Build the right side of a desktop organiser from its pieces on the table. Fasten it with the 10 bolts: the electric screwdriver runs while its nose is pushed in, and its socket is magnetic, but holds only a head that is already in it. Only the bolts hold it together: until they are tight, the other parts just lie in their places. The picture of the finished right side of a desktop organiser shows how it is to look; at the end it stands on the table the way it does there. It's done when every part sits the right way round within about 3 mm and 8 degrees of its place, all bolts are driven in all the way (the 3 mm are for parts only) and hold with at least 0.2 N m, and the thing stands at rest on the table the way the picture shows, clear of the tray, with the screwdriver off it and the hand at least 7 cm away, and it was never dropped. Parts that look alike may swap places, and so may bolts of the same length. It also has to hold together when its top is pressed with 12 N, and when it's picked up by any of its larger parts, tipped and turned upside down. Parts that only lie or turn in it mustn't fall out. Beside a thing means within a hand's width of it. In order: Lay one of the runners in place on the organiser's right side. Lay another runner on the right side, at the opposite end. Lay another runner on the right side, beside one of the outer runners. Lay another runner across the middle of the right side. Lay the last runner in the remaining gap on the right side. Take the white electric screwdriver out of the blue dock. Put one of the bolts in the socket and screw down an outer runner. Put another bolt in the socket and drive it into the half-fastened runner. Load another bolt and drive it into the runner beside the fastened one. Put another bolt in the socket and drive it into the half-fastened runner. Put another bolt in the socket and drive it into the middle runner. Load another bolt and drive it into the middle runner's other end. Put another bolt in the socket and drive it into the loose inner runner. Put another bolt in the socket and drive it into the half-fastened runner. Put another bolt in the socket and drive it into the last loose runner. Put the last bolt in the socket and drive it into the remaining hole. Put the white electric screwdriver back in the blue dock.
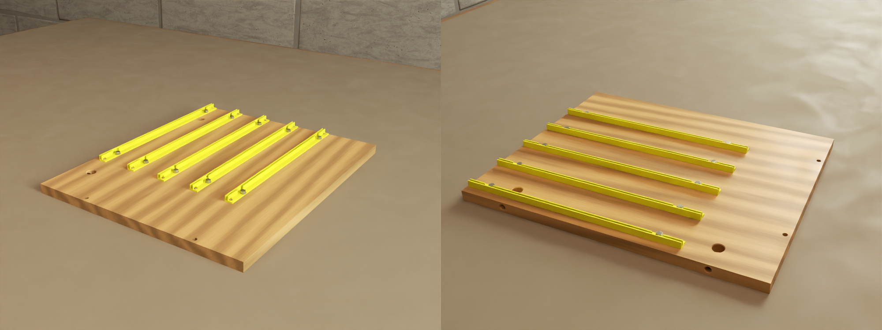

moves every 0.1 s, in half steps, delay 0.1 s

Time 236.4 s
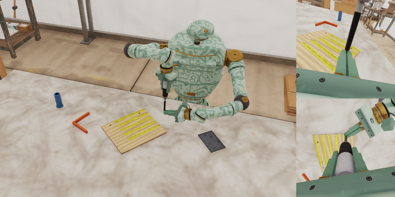C538 R528744578500600501569500428031e479708629 L527783578411521539540500591002e642774588

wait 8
R500496503
R500494503
hold
R502496501
hold
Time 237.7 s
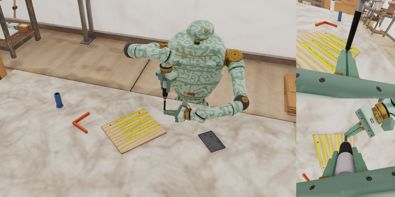C538 R528744579501600501569500428031e479708629 L527783578411521539540500591002e642774588

hold
hold
hold
hold
hold
hold
R500496503
hold
hold
R502496501
hold
hold
R500496503
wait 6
R499498502
R499500502
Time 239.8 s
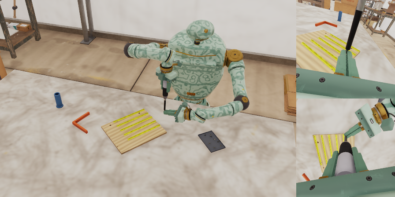C538 R528744578500600501569500428031e480708629 L527783578411521539540500591002e642774588

hold
R502498501
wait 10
R500496503
hold
hold
hold
hold
hold
hold
hold
hold
hold
R502496501
R502494501
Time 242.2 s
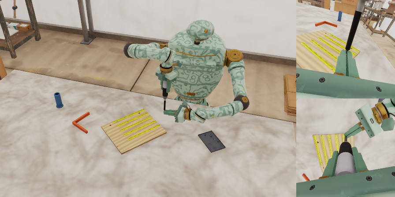C538 R528744578500600501569500428031e479708629 L527783578411521539540500591002e642774588

hold
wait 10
R499498502
R498498503
R495498504
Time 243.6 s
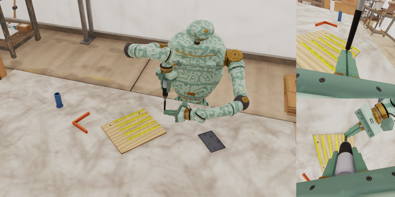C538 R528744578500600501569500428031e479708629 L527783578411521539540500591002e642774588

hold
hold
hold
R504496501500502500500
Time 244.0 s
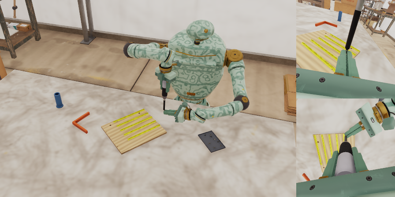C538 R527744579500600501569500428031e479708630 L527783578411521539540500591002e642774588

R504496501500534500500
R503498502500578500500e500514493
R502498501500606500500 Le501504498
R500498500500612500500e499518492
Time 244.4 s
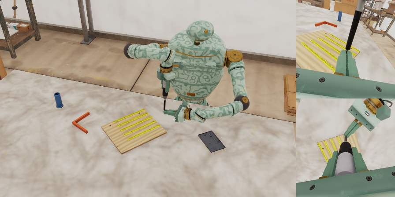C538 R527744578501600501529501404031e479710628 L527784578411521539540500592002e642775587

R502492501500574500500 Le498494506
R500500503500520500500
R500496500499522502500e500504497
R500500503499570502500
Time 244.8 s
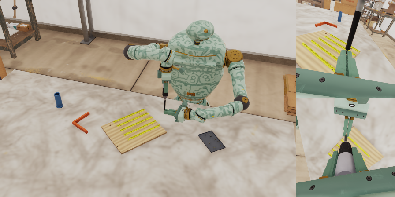C538 R528744578501600500498500400031e479710628 L527783578411521539540500591002e642774588

R501498498500604500500
R500496500500612500500
R500498503500574500500
R500498503500518500500
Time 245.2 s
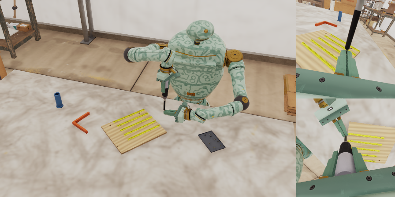C538 R527744578500600500432500427031e479714626 L527783579411521539540500591002e642774588

R502498501500490500500
R502498501
hold
R500494503
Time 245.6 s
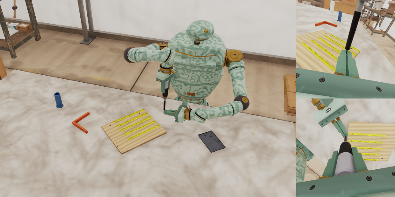C538 R528744578500600500435500424031e479714626 L527783578411521539540500591002e642774588

hold
hold
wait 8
R499494502
R500490500
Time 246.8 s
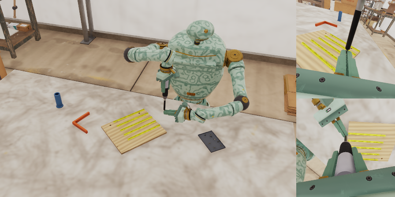C538 R528744578500600500435500424031e479714626 L527783578411521539540500591002e642774588

R502486501
R500484503
R496480505
R495474506498500499500
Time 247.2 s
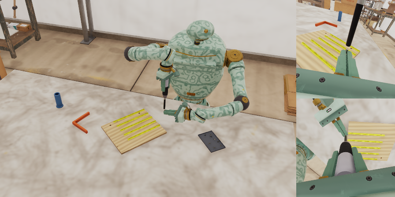C538 R527741578500600500435500424031e480712627 L527783578411521539540500591002e642774588

R496476505
hold
R500496503 L500500500
hold
